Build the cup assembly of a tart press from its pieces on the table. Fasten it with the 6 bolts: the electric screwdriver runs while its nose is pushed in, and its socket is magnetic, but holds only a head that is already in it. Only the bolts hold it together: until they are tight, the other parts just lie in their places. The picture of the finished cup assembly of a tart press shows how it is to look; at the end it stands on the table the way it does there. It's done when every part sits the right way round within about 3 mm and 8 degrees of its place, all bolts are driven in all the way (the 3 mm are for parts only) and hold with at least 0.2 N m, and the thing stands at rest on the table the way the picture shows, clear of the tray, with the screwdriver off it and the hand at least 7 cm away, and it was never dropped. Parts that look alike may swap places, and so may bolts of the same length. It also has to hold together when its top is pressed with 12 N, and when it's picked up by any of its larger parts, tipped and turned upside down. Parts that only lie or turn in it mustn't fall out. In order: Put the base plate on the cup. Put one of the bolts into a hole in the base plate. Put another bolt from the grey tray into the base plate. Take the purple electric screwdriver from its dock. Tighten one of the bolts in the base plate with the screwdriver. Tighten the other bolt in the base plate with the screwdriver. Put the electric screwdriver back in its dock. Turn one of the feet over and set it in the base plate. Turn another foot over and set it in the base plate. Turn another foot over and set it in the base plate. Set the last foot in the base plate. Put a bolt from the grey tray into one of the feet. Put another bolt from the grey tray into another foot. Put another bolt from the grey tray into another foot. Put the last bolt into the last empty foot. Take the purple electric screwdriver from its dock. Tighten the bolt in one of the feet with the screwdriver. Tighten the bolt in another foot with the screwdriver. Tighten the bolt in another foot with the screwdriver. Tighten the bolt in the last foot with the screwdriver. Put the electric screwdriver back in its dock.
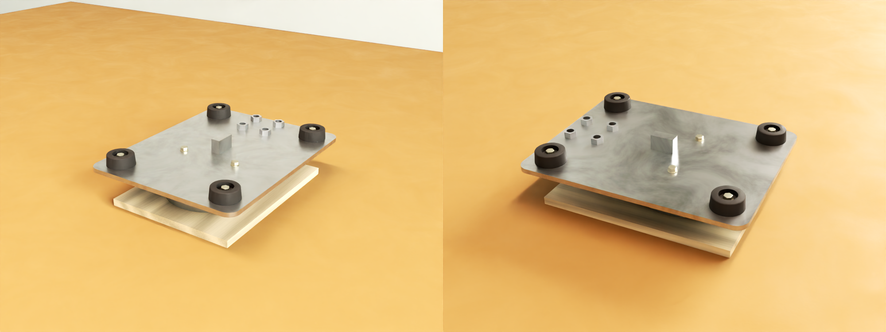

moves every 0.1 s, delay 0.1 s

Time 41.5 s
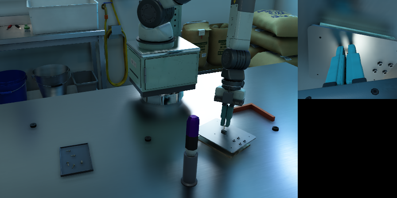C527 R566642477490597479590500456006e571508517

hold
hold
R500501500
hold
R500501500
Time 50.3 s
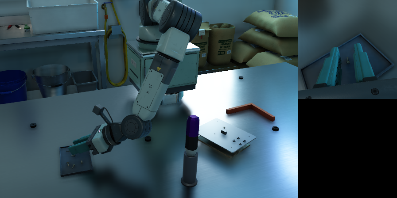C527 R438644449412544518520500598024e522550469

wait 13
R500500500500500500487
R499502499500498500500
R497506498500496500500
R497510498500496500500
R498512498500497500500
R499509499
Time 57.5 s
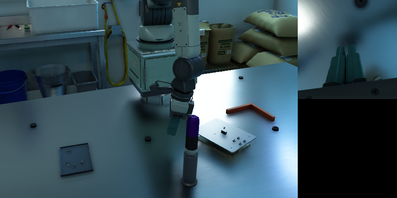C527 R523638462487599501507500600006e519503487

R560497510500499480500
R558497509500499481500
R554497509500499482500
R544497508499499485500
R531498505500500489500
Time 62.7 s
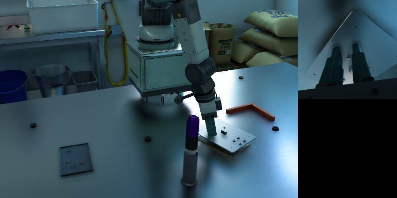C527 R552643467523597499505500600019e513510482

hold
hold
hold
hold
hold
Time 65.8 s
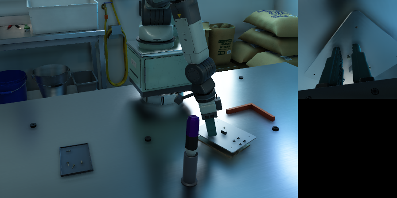C527 R552643467523597499505500600019e513510482

R500497500
R499493500
R497490499500502500500
R495488498500504501540
R490482496500510502540
R483475494500516503540
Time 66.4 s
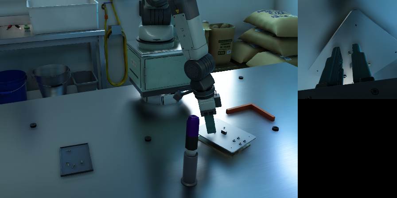C527 R551639467522597498509500600026e512504485

R479467492501522504527
R477460490502526504500
R478458486502528504500
R480462482502528504500
R482465474503528504500
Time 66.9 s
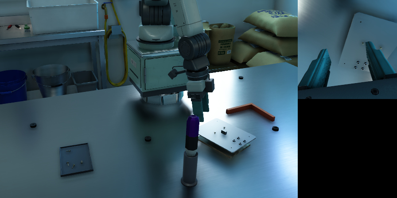C527 R540620461514599492550500587060e509489499

R484470469504527504500
R485472462504528504500
R487475459503528504500
R488476458504527503500
R489477458504526502500
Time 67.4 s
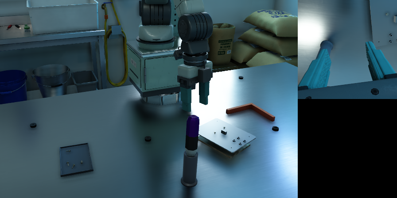C527 R532605444504600494585500553060e511488500

R489478460504525502500
R490481465503522502500
R492486474502517501500
R496491483501511500500
R498496492501506500500
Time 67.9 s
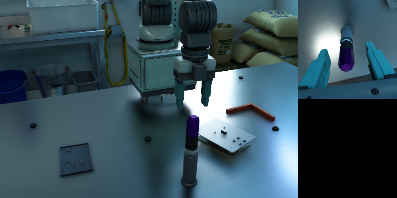C527 R527596427500600500598500517060e512494494

hold
R500500499
hold
R500500500
hold
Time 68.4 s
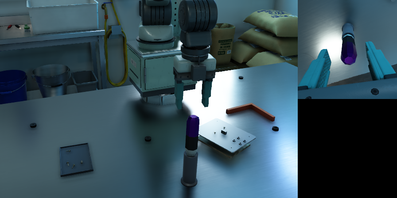C527 R527595425500600500599500514060e513494494

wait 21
R500501499500501500500
R500502497500503500500
R501504495500507500500
R501505494500510500500
R501506492500513500500
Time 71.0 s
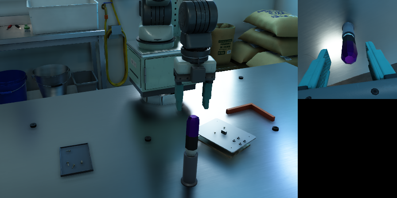C527 R527596424500600500600500505060e514496492

R501506491500513500500
R501509491500514500500
R501512491500514500500
R500517493500511500500
R501522495500507500500
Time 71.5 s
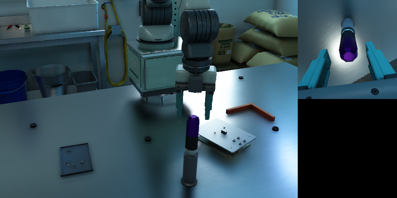C527 R527602419500600500598500482060e516501488

R500522497500504500500
R500518499
R500514500
R500512500
R500512500
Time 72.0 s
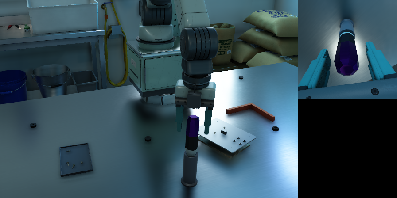C527 R527611419500600501598500478060e517506485

R500512500
R500512501
R499511500
R500508500
R500504500
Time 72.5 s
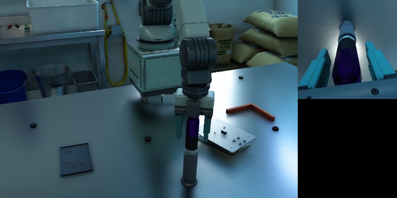C527 R527616419500600501598500479060e517509483

R500501500499500500460
R500500500500500500460
R500499500500500500460
R500500500500500500460
R500500500500500500490
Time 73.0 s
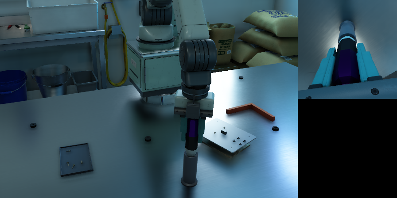C527 R527617419500600500598500478032e517509483

R500500500500500500490
R500500500500500500490
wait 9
Re508500501
hold
hold
hold
hold
hold
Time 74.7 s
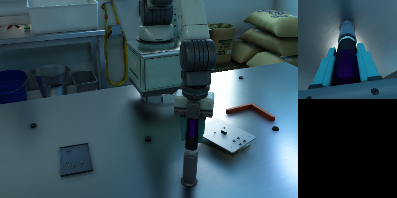C527 R527617419500600500598500478032e519509483

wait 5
R500499500
R500492500
R500483500
R500469499
R500457499
R501450500
R502449501
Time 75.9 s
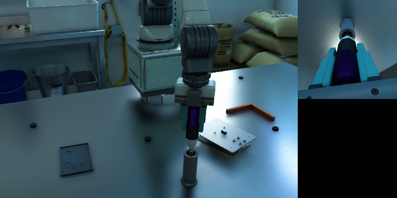C527 R527603419500600500598500479032e519501489

R505452508500499500500
R509452516500497500500
R516456525500496500500
R521459531500495500500
R525466538500495500500
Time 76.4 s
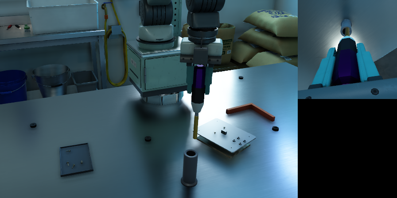C527 R532580426500600500598500483032e519487502

R526475542500495500500
R529488545501494500500
R530500546501494500500
R527517543501494500500
R524529540500495500500
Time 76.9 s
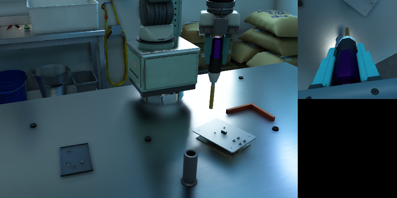C527 R547573448500600500600500492032e522478518

R520539533500495500500
R517543528500495500500
R514545525500495500500
R512540521500495500500
R510531516
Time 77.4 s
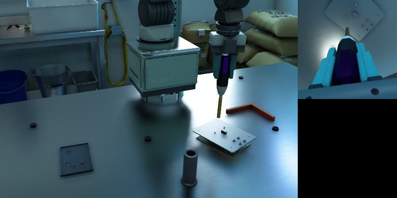C527 R556594463500600500600500501032e529480516

R507521510501498500500
R504509505
R501503502500499500500
hold
hold
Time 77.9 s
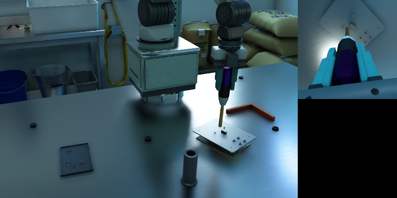C527 R558602467500600500600500505032e531482514

hold
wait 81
R499500500
R495504500
R491509501
R491511501
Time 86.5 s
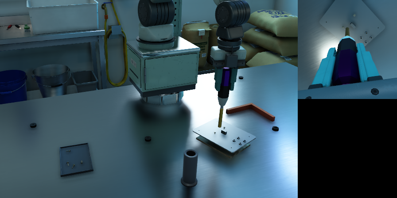C527 R557603467500600500600500505032e531482513

R494510501
R497506500
hold
hold
hold
